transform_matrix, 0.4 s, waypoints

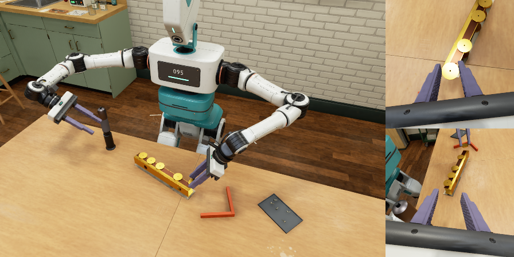R 460 -251 216, -15 81 -56, 97 0 -26, 50. L 493 199 97, 15 -54 -83, -96 -28 1, 38. Base. Camera 1102 401 895, -73 -25 -64, -34 94 2
right matrix: 0.213 0.965 -0.152 0.460 0.579 0.000 0.815 -0.251 0.787 -0.261 -0.559 0.216; gripper: 0.050
left matrix: 0.237 -0.960 0.151 0.493 -0.796 -0.281 -0.536 0.199 0.557 0.006 -0.830 0.097; gripper: 0.038
base: 0.000 0.000 0.000

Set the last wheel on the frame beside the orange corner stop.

right matrix: 0.220 0.963 -0.154 0.459 0.588 -0.005 0.809 -0.252 0.778 -0.268 -0.568 0.215
left matrix: 0.195 -0.971 0.135 0.484 -0.797 -0.237 -0.555 0.174 0.572 0.000 -0.821 0.081; gripper: 0.028
